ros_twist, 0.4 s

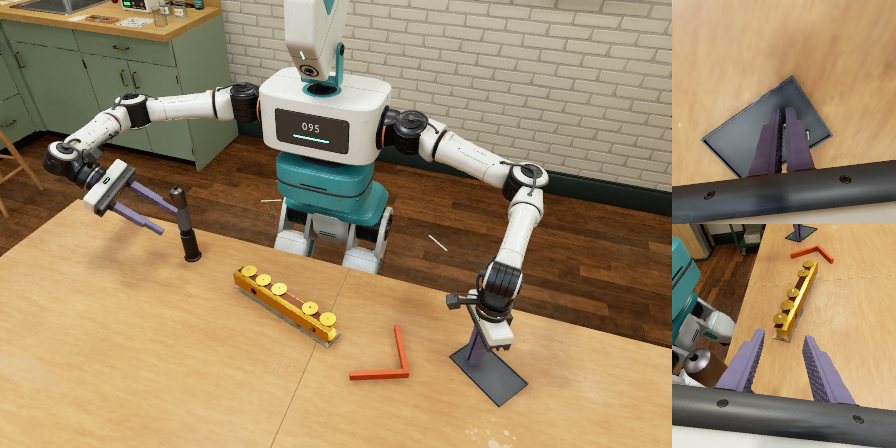R 459 -251 215, -15 81 -56, 97 0 -26, 50. L 436 515 15, 0 0 -100, -89 -46 0, 6. Base. Camera 1102 401 895, -73 -25 -64, -34 94 2

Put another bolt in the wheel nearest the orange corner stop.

right_twist: {linear: {x: 0.000, y: 0.000, z: 0.000}, angular: {x: 0.00, y: 0.00, z: 0.00}}
right_gripper: {position: 0.050}
left_twist: {linear: {x: 0.009, y: -0.062, z: 0.125}, angular: {x: -0.25, y: -0.03, z: -0.06}}
left_gripper: {position: 0.000}
cmd_vel: {linear: {x: 0.000, y: 0.000}, angular: {z: 0.000}}
